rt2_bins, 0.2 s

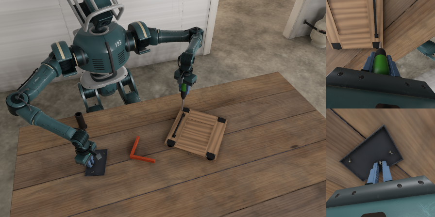R 475 -283 780, -1 0 -100, 67 -74 0, 12. L 390 309 935, 1 -1 -100, -91 -41 0, 32. Base. Camera 1191 -274 1847, -59 33 -73, 49 87 0

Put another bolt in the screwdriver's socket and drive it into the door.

0 128 128 127 128 128 128 228 128 128 126 128 128 128 255 128 128 128
